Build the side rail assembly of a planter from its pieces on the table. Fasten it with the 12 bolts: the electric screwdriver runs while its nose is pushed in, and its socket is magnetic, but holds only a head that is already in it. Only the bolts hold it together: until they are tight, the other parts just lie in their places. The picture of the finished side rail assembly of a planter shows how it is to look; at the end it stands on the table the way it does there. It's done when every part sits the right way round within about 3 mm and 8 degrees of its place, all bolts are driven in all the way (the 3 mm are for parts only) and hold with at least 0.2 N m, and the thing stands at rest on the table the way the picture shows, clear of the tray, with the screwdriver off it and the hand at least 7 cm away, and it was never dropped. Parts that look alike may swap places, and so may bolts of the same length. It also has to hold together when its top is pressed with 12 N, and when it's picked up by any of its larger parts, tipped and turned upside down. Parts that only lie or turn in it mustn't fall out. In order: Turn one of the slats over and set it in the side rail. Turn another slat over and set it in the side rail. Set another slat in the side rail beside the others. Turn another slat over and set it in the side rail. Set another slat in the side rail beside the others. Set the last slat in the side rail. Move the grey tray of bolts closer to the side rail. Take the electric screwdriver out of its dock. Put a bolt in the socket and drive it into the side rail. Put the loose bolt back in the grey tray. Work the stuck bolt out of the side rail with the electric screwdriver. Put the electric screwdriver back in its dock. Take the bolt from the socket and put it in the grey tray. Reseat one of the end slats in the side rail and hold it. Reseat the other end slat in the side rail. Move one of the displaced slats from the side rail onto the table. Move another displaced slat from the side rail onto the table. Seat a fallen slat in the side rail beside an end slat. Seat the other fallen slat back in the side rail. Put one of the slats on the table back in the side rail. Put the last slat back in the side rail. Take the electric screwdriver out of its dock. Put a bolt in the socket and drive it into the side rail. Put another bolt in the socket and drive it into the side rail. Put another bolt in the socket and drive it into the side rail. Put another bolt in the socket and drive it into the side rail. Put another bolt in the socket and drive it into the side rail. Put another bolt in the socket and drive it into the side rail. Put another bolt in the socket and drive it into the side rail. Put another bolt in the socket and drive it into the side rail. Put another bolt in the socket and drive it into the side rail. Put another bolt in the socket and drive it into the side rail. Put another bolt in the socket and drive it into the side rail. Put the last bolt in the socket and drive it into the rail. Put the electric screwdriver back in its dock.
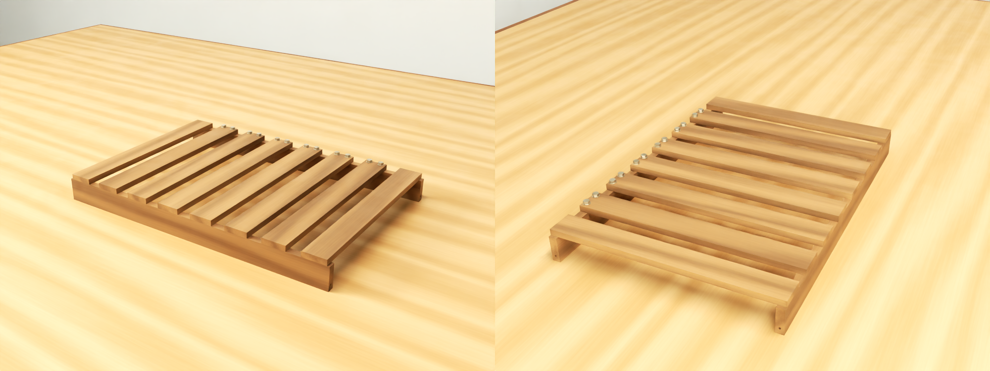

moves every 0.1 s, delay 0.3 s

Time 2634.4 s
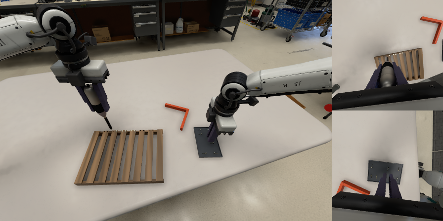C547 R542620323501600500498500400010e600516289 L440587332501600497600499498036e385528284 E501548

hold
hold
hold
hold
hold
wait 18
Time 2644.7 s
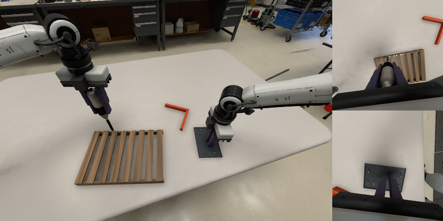C547 R544631323501600501499501400012e601525290 L440592334501600497600499498036e385530285 E501548

R499489500
R498484500500500500503
R497482500
R496482500
R497485500
R497491500500500500503
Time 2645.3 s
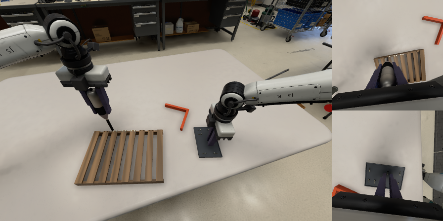C547 R544627323501600500499500400012e601522290 L440592334501600497600499498036e385530285 E501548

R498496500500500500495
hold
hold
R500500500500500500505
hold
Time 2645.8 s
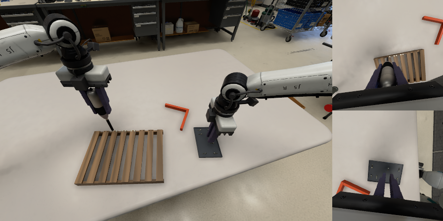C547 R542621323501600500499500400015e602519289 L440592334501600497600499498036e385530285 E501548

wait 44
R501501499
R502505499
R503510500
R505516500
R505520500500499500500
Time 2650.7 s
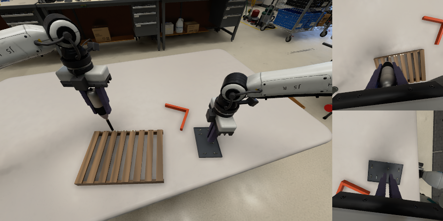C547 R543621323501600500499500400010e602520289 L440592334501600497600499498036e385530285 E501548

R504518500
R501513501
R500508500
R500504500
hold
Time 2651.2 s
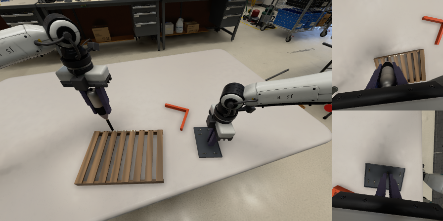C547 R545629323501600500499500400010e602524290 L440592334501600497600499498036e385530285 E501548

R500501500500500500490
hold
hold
hold
hold
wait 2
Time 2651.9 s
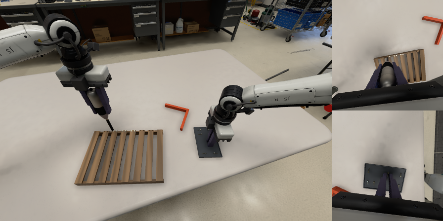C547 R544631323501600500500500400010e601525290 L440592334501600497600499498036e385530285 E501548

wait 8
R500500500
R500496500 L500501500
R500492500500498500500 L500503500
R497487499500494501500 L500503500
R492485497500488503500 L500503500
R487487495500481504500 L500503500
R484492494501475505500 L500503500
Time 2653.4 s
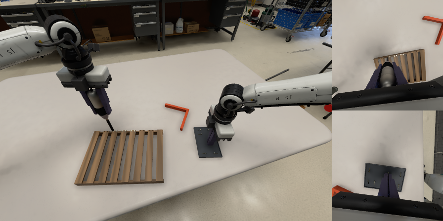C547 R544630323501600500501500400002e602524290 L440593334501600497600499498036e385530285 E501548

R482495493502471506500e502499498 L500504500
R481497492502469507500 L500505500
R481497492503469507500
R481497493504469507500 L499504500
R480498492505469507500
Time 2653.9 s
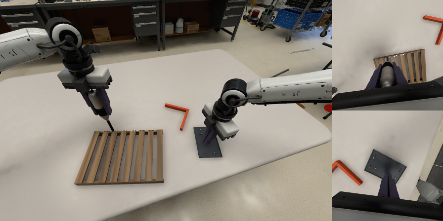C547 R538624320493600501539504408002e603523289 L440594334501600497600499498036e385531285 E501548

R480497492506469507500
R481497493507469507500e501503500
R481497493507469507500
R480497493508469507500
R480497493508470507500 L500505500
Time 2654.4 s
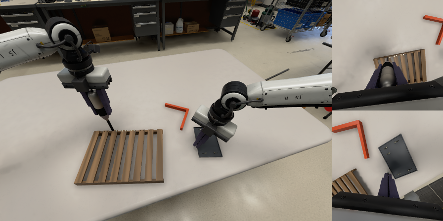C547 R527622315480598501582518446002e604525288 L440594334501600497600499498036e385530285 E501548

R481496493509470508500
R481496493510470508500 L499504500
R481497492511471507500
R480496492512471507500e498502501
R481496492513471507500 L499504499e499502499
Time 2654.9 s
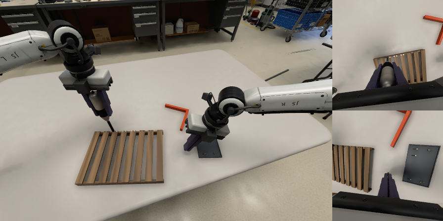C547 R518621311466594500594534504002e605529288 L440595334501600497600499498036e385531285 E501548

R481496493514472507500
R481496493514472507500 L500504499
R481497493515472507500
R480497493515472507500
R480497492516473508500 L499504500
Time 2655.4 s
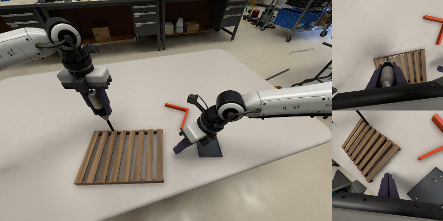C547 R508618307454589500571537560002e604530289 L439594334502600497600498498036e385530284 E501548

R480496493517474508500
R482497493517475507500
R484501494514479505500
R487505496511484505500
R492510497507490503500
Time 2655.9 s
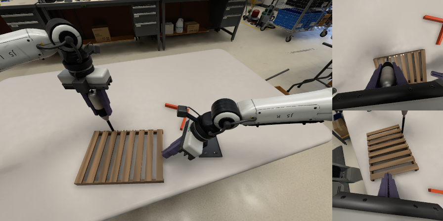C547 R497617304443582499525519595002e603535290 L440594334502600497600498498036e385530285 E501548

R497513498504495502500e496505502
R499513500
R500511501
R501510500500500499500
R501508500 L499504500
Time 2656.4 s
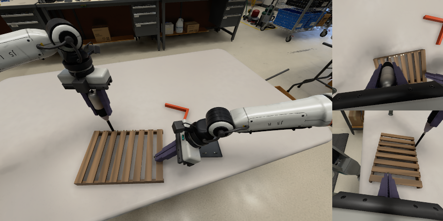C547 R491620302437578497498502600002e601539291 L439594334501600497600498498036e385530285 E501548

R501509500
R501510500 L500505500
hold
hold
hold
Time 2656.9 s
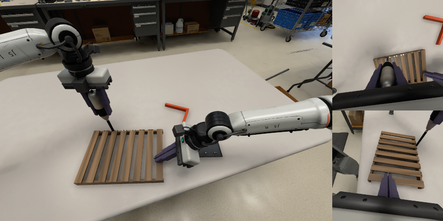C547 R491623302437577498498501600002e600540291 L439594334501600497600499498036e385530285 E501548

hold
hold
hold
L499504500
hold
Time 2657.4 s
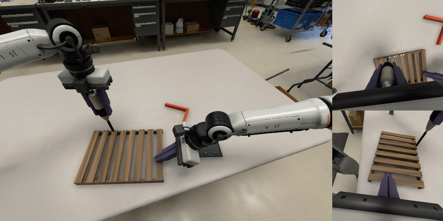C547 R491623302437577498498501600002e600540291 L440594334501600497600499498036e385530285 E501548

hold
L499505500
hold
L499504500
hold
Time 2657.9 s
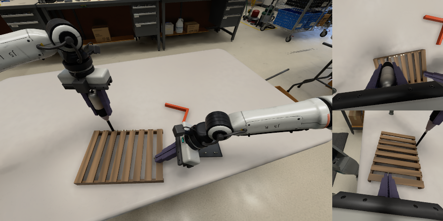C547 R491622302437577498498501600002e600540291 L439594334501600497600499498036e385530285 E501548

hold
hold
hold
L499505500
hold
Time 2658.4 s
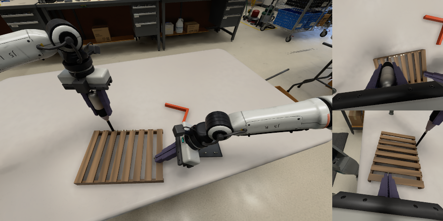C547 R491622302437577498498501600002e600540291 L439594334501600497600499498036e385530285 E501548

L499505500
L499505500
L499506500
hold
hold
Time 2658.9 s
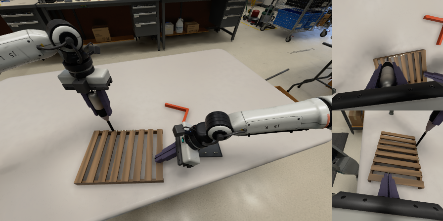C547 R491622302437577498498501600002e600540291 L439594334501600497600499498036e385530285 E501548

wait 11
L499504500
L499502500
L499499499
L497498499499500498500
L495499499499500496500
L493499500499500494500
L492499500499500493500
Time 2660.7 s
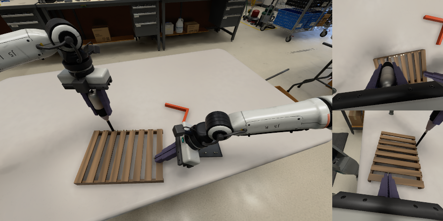C547 R491622302437577498498501600002e600540291 L439594334501600498600499498036e385530285 E501548

hold
L498499500499500499500
hold
hold
hold
